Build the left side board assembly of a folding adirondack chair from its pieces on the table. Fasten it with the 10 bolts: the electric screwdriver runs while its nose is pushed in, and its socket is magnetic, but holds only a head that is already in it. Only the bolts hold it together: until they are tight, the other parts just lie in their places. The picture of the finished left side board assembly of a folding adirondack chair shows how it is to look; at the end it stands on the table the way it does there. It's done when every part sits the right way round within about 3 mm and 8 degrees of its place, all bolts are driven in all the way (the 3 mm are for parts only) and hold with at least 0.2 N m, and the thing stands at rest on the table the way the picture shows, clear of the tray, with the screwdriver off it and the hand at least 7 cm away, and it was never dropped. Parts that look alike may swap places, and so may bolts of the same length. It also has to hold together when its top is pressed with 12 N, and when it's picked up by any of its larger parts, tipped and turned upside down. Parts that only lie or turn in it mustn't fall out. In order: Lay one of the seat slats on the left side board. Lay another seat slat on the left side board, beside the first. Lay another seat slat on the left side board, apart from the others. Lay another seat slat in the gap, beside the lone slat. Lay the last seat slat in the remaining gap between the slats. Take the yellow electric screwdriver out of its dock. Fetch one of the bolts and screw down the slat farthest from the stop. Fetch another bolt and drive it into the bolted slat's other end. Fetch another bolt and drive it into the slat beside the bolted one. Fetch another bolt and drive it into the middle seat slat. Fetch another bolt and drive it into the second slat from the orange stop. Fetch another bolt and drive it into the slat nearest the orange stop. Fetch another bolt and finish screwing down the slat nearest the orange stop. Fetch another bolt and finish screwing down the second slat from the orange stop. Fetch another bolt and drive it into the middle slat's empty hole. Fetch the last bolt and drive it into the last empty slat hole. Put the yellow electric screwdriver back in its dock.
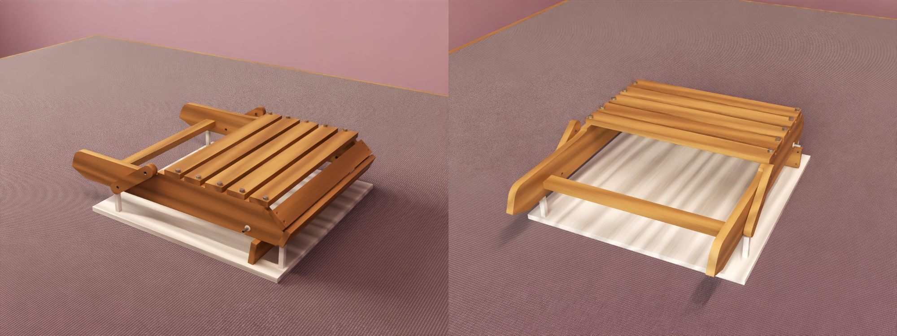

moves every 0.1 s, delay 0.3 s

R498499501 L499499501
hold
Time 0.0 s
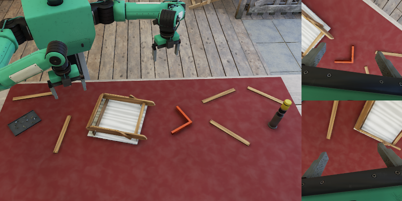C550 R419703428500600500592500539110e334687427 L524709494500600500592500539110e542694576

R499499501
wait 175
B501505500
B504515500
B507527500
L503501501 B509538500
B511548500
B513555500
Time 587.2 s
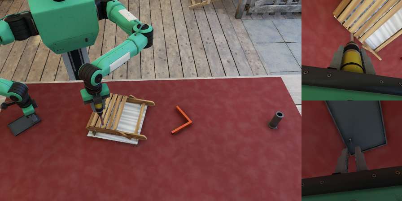C550 R350776448500600501447499585015e264688465 L446725424500600500593500538034e495683503

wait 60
R500499501499500500491
R498500500499501500500
R496502499
R494505498500502500500
R493506497e497507502
R494506498500501500500
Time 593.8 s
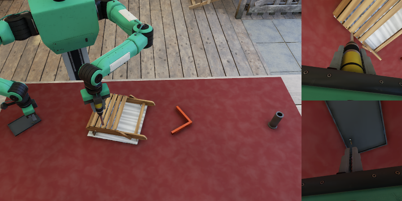C550 R349776447500600501448500585003e264688465 L446725424500600500593500538034e495683503

R495507499500501500500e499507501
R498505500
R500501501
R498500501
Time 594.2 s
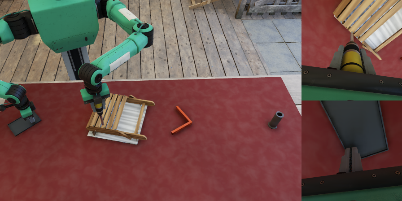C550 R347779446500600501450499586003e262690466 L446725424500600500593500538034e496682503

R494500500
R491500499
R489501499
R490501499
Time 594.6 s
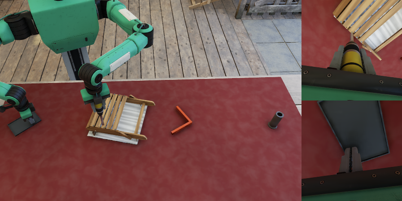C550 R346780446500600501450499587003e261691467 L446725424500600500593500538034e495682503

R493500500500500501505
R496499500
R500498501500501500513
R503495502
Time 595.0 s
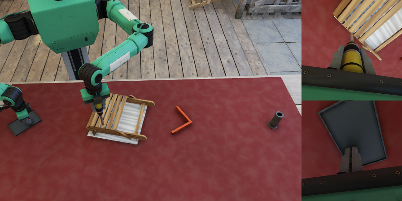C550 R342780445501600501450500586003e258692470 L446725424500600500593500538034e495682503

R506492504
R508490505
R509491506
R507493505
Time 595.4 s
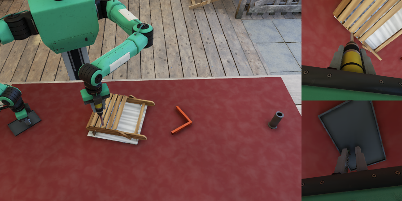C550 R341780445500600501451499587016e258692471 L446726424500600500593500538034e495682503

R505495504
R503497503
hold
hold
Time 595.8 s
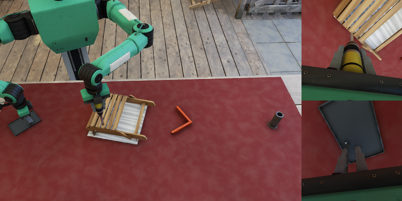C550 R344776446500600501451499587016e259691469 L446725424500600500593500538034e495682503

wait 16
R501499501500499500493
R500501500500495500500
R500504499499491500500
R499507498499488500500
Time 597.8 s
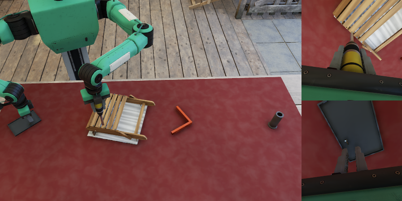C550 R345776447500600501451499587016e259691469 L446725424500600500593500538034e495682503

R499509498500487500500
R499509498500488500500
R498508499500491500500
R499505500
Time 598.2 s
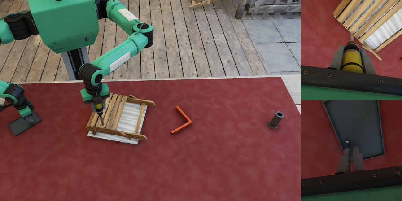C550 R345778446500600501440500580008e260691469 L446725424500600500593500538034e495682503

hold
R501500501
hold
hold
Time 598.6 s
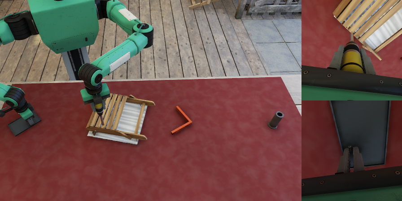C550 R344782445500600501430499572008e260692468 L446725424500600500593500538034e495682503

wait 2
R500500501500500500503
R500500501500500500503
R501500500500500500497
R500500499
R498500499
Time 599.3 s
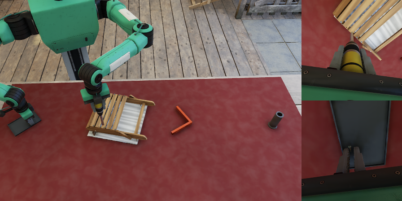C550 R344782445500600501430499572010e260692468 L446725424500600500593500538034e495682503

R497500498
R497500498
hold
hold
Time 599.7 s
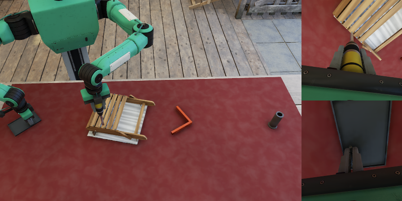C550 R344782444500600501430499571005e260692468 L446725424500600500593500538034e495682503

R500500500499500500495
hold
hold
hold
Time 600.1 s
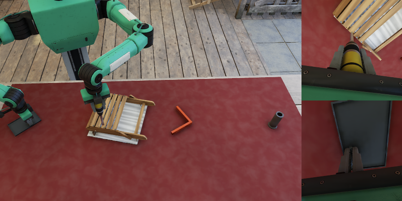C550 R343782444500600501430500571005e260693468 L446725424500600500593500538034e495682503

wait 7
R500499502
R500495502
R500491501500499500500
R503486501501497499500
R507483503501493497500
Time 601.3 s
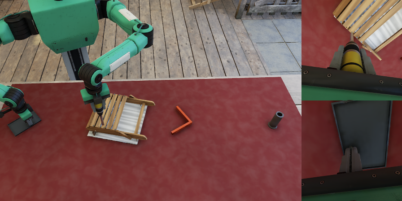C550 R343782444500600500430500572002e260693469 L446725424500600500593500538034e495682503

R513484504501487493500
R518487505502481490500e499496501
R522490505502476487500
R525492504501473484500
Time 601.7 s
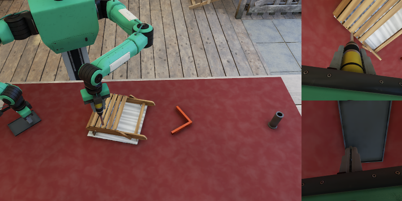C550 R345776444504600502424502565002e259692470 L446725424500600500593500538034e495682503

R526493505499472483500
R526494505497472483500
R526493505496473482500
R526493506495473481500e503502497
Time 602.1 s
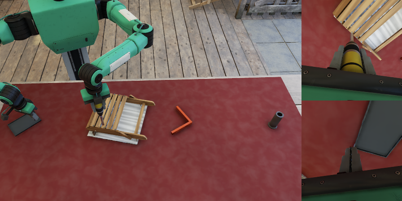C550 R355772446523597509408519533002e258691470 L446725424500600500593500538034e495683503

R526492506493474480500
R526492506492475480500
R526492506491476480500
R526491505489476479500
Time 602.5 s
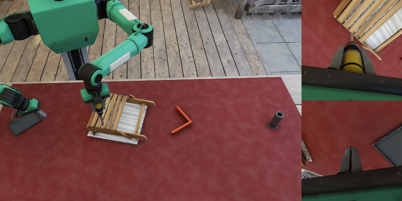C550 R367769448544588517411545492002e259693469 L446725424500600500593500538034e495682503

R526490505488477478500
R525490506487479478500 L500497502
R525490505485481477500 L500492502
R525490505484482477500 L498487502
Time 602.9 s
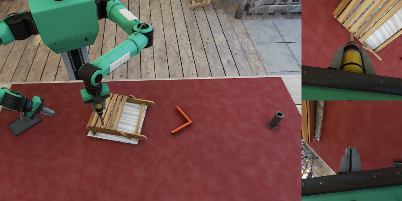C550 R378766450562575524439565455002e261696468 L446725424500600500593500538034e495682503

R525491505483483477500 L494482506
R525491505482484476500 L489480512
R525491505482486476500 L482481519
R525491505481488476500 L476484524
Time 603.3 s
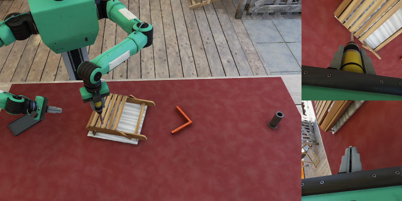C550 R389762451577557530479566428002e263703466 L445722424500600500593500538034e495681503

R524490505480489475500e511529498 L472489529
R522489505480491475500 L470493533
R522490505481493477500 L469494535
R522491506483494480500 L468494535
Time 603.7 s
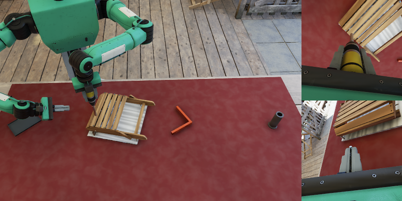C550 R400759453587535534517544412002e267714465 L436715433500600499593500538034e495677503

R521493506486496484500 L470495532
R518494506491498489500 L473498528
R513496505495499494500 L479502521
R508498504 L485506515
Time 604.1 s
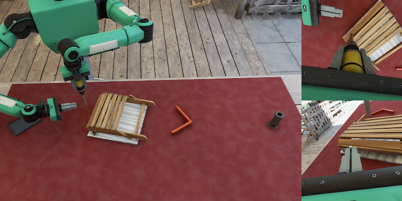C550 R410755455592514537536507407002e274730465 L421713449500600499593500538034e495675503

L492509509
L497509505
L500506502
L501502501
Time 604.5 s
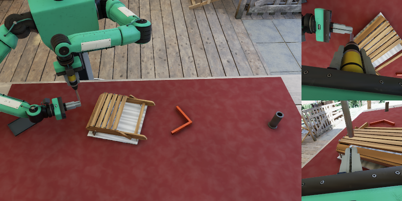C550 R414754456592510537537501407002e276733465 L414715455500600500593500538034e493676502

hold
hold
L500498502
hold
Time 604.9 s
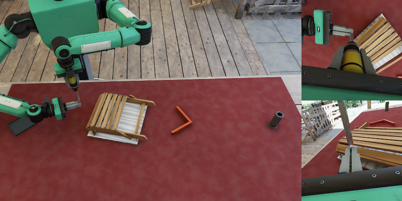C550 R414754456592510537537501407002e276733465 L414718456500600500593500538034e493678502

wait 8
L501500502
L501502502
L501503502
L500502502
L500502502
L500502502
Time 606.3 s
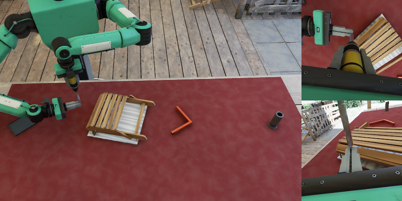C550 R414754456592510537537501407002e276733465 L414719456500600500593500538034e493678502

L501503502
L501503502
R501497501 L501503502
hold
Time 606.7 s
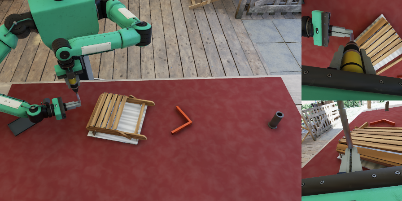C550 R414754456592511537537501407002e276733465 L414721456500600500593500538034e493679502

L500502502
hold
L500502501
hold
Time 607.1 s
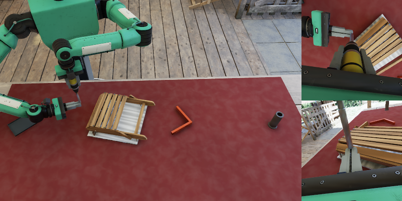C550 R414754456592511537537501407002e276733464 L414721456500600499593500538034e494679502

L500503501
hold
L500503502
hold
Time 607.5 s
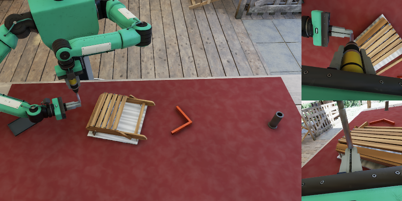C550 R414754456592511537537501407002e276733465 L414722456500600500593500538034e493679502

L500501502
L500497502
L500496502
hold
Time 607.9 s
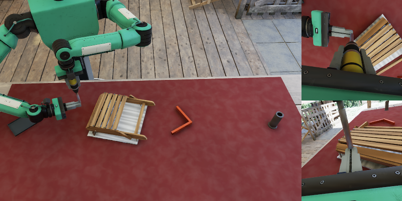C550 R414754456592511537537501407002e276733465 L414722456500600500593500538034e493680502

hold
hold
hold
R500499501500500500515
hold
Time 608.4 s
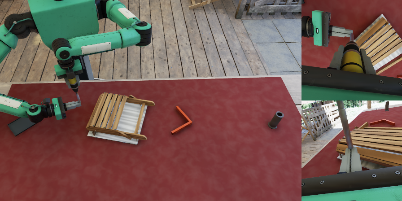C550 R414754456592511537537501407001e276733464 L414721456500600500593500538034e493679502

hold
R501500502
L500497501500500500500
L501495501
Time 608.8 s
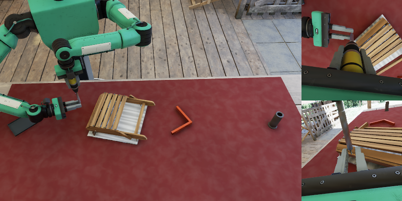C550 R414754456592511537537501407016e276733464 L413721456500600500593500538034e493679502

R500499501 L501491502
L501488502
L501487502
L501490502
hold
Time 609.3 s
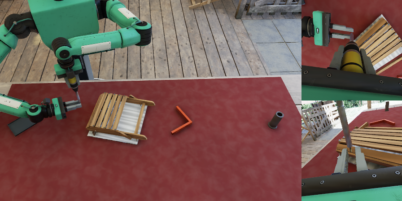C550 R414754456592511537537501407016e276733465 L414718456500600500593500538034e493678502

hold
hold
hold
hold
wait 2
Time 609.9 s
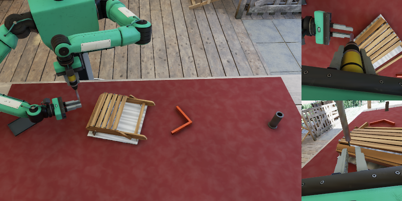C550 R414754456592511537537501407016e276733465 L414716456500600500593500538034e493677502

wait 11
L500498501
L503498498
L506498494
L512498488
R501499501500500500493 L517498482
R505498500499500502500 L523499475
R510497497498500505500 L527500470
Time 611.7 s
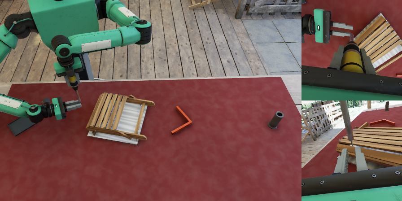C550 R414754456592511537537501407016e276733465 L415716455500600500593500538034e493677502

R518496492496500510500 L529502468
R526496486493500516500 L529504468
R533498482492500520500e540454463 L527506471
R535503481491500522500 L524509475
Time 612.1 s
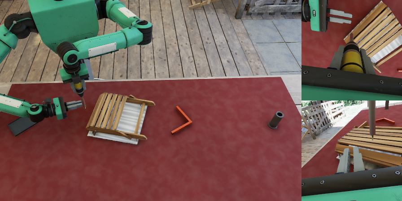C550 R416754455592514537537501407008e278731462 L424717443500600500593500538034e494678503

R530509483491500519500 L518510481
R521514487493500515500 L513510487
R512514493496501509500 L507507493
R506512498498501504500 L502504498
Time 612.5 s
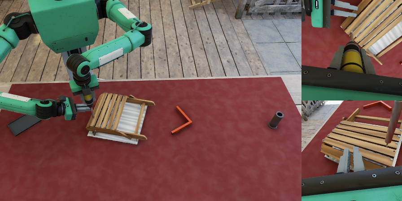C550 R430754447584543534538501407008e294713448 L436720430500600500593500538034e493680502

R502508501499500502500 L500501501
R501504502
hold
hold
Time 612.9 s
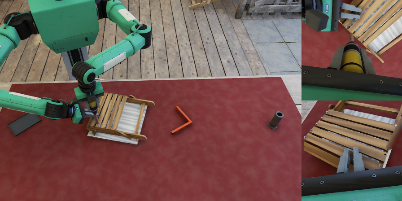C550 R436760443576557531537501407008e305707443 L440725425500600500593500538034e493682501

hold
hold
hold
hold
hold
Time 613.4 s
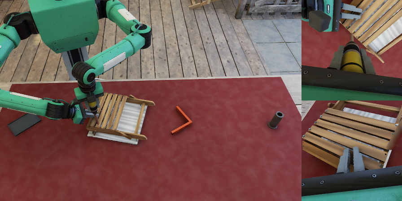C550 R436761443576557531537500407008e306707443 L440725426500600500593500538034e493682501

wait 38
L500499501
L500502501
L500504502
L501505502
L501505501
L501504501
L500504502
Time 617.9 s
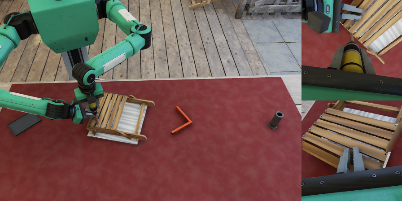C550 R436761443576557531537500407008e306707443 L439726426500600500593500538034e493683501

L501504502
R500502502 L501504501
L500504501
L500505501
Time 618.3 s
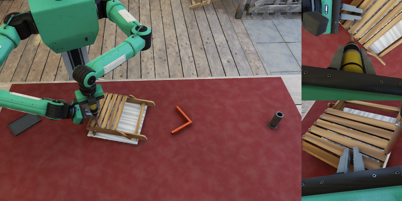C550 R436761443576557531537500407008e306707443 L439729426500600500593500538034e493684501

L500505502
L501506502
L501504501
hold
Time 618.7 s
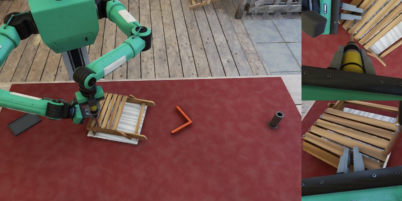C550 R436761443576557531537500407008e306707443 L440731426500600500593500538034e493685501

L500504501
hold
L501504501
L501504501
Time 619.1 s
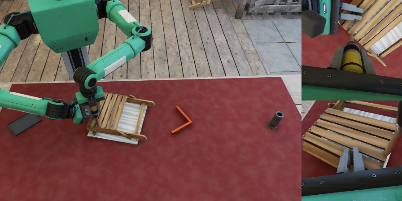C550 R436761443576557531537500407008e306707443 L440732426500600500593500538034e493686501

L501505501
hold
L501504502
hold
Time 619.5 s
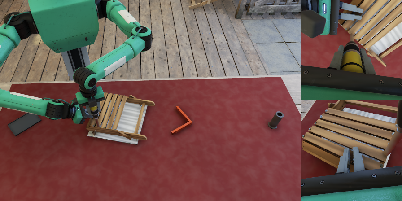C550 R436761443576557531537500407008e306707443 L440732426500600500593500538034e493686501

L500504502
hold
L500505501
hold
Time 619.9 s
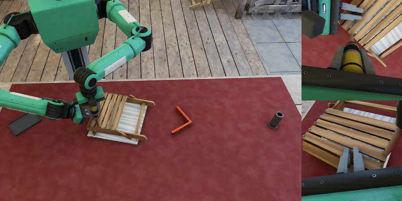C550 R436761443576557531537500407008e306707443 L440732426500600500593500538034e494686501

L500504501
L500504501
hold
L501505501
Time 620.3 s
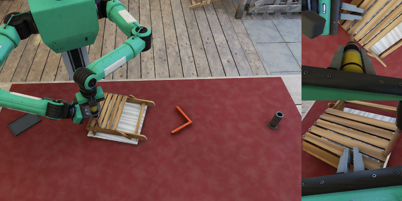C550 R436761443576557531537500407008e306707443 L440732426500600500593500538034e493686501

hold
hold
hold
hold
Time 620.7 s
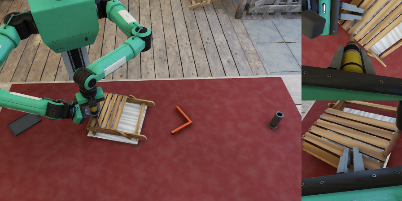C550 R436761443576557531537500407008e306707443 L440733426500600500593500538034e493686501

hold
hold
hold
hold
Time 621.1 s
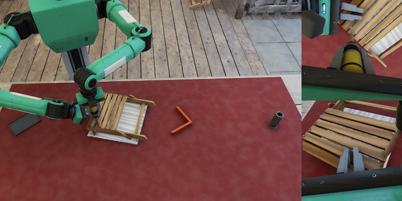C550 R436761443576557531537500407008e306707443 L440733426500600500593500538034e493686501

L501505501
hold
hold
hold
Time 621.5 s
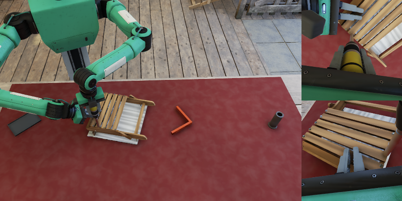C550 R436761443576557531537500407008e306707443 L440733426500600500593500538034e493686501

hold
L500505501
hold
hold
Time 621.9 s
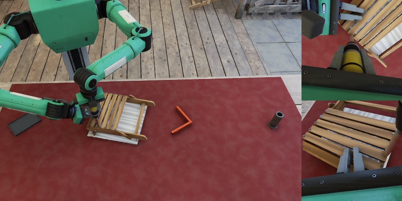C550 R436761443576557531537500407008e306707443 L440733426500600500593500538034e493687501

hold
hold
hold
hold
